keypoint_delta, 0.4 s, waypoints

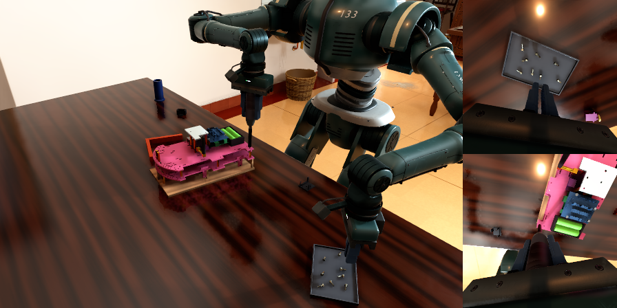R 58 441 972, -1 100 -1, -85 0 52, 31. L 256 584 556, 0 100 0, 10 0 100, 7. Base. Camera 634, 0 51 86, 100 0 0

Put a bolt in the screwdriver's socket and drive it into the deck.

R500498500475501521525501483 L500500500500500504499500495 B500500500
